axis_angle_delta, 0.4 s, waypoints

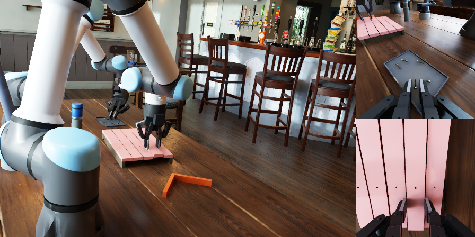R 437 -80 820, 0 -2 -100, 99 -12 0, 34. L 479 423 786, -55 -62 -56, -75 66 0, 13. Camera -118 -1096 1239, 52 81 -27, 85 -52 10

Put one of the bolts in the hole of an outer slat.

right position: 0.0 0.0 0.0; rotation: -0.12 -0.20 -0.97 0.2; gripper: 2.4
left position: 0.0 0.0 0.0; rotation: 0.87 -0.49 0.08 0.1; gripper: 0.0
